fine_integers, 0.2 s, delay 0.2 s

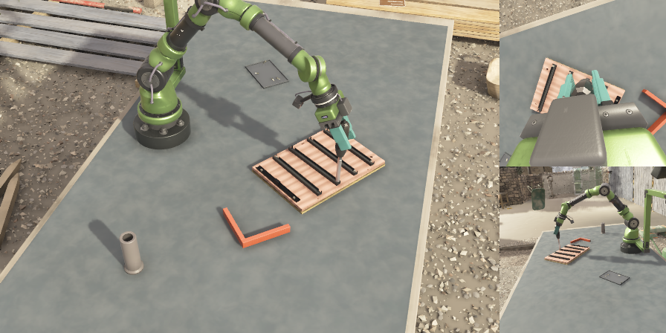R 570 -101 172, 47 -3 -88, -7 -100 0, 34. Camera 716 -1380 1203, -23 71 -66, 96 29 -2
56977,-10055,17195,30287,-1106,7602,3432

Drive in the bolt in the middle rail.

56922,-10423,17185,30334,-1095,7691,0
